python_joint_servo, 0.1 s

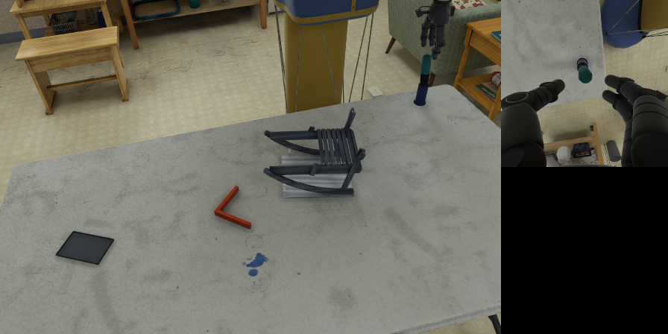R joints 109 -3 -104 112 -68 13 39, 509 236 246, -3 2 -100, -97 24 4, 69, tips 0 -47 176, 15 45 178, -15 45 178. Torso joints 725. Base. Camera 1864 -687 1038, -74 11 -66, 20 98 -7
arm.servo_j([1.898, -0.053, -1.809, 1.952, -1.188, 0.235, 0.677])
arm.gripper.move(0.069)
arm.move_thumb(0.000, -0.047, 0.176)
arm.move_index(0.015, 0.045, 0.178)
arm.move_middle(-0.015, 0.045, 0.178)
torso.move(0.725)
base.move(0.000, 0.000, 0.000)

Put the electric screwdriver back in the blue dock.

arm.servo_j([1.903, -0.051, -1.804, 1.953, -1.193, 0.244, 0.677])
arm.gripper.move(0.070)
arm.move_thumb(0.000, -0.048, 0.177)
arm.move_index(0.015, 0.046, 0.178)
arm.move_middle(-0.015, 0.046, 0.178)
